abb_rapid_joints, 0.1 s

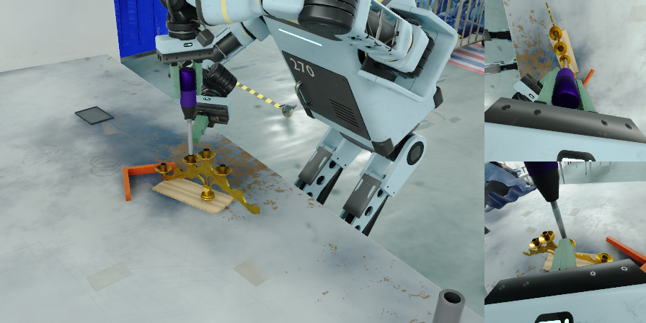R joints 74 31 -67 129 7 -56 49, 487 22 898, 70 63 -34, 67 -74 0, 0. L joints 149 15 -105 86 117 -87 -33, 514 46 1026, 0 2 -100, 99 -17 -1, 36. Torso joints 363. Base. Camera 1000 1012 1442, -48 -73 -48, -84 54 1
T_ROB_R: MoveAbsJ [73.5,31.2,-67.5,129.1,6.8,-56.4,48.8], vmax, fine, tool0;
T_ROB_R: g_MoveTo 0.0;
T_ROB_L: MoveAbsJ [148.9,15.2,-105.2,86.2,117.3,-86.8,-33.3], vmax, fine, tool0;
T_ROB_L: g_MoveTo 35.8;
Set_torso [363.0];
Set_base [0.0,0.0,0.0];

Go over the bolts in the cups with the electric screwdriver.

T_ROB_R: MoveAbsJ [73.5,31.2,-67.5,129.2,6.8,-56.4,48.8], vmax, fine, tool0;
T_ROB_R: g_MoveTo 0.2;
T_ROB_L: MoveAbsJ [148.8,15.2,-105.2,86.4,117.1,-86.6,-33.3], vmax, fine, tool0;
T_ROB_L: g_MoveTo 0.3;
Set_base [-0.2,0.0,0.0];
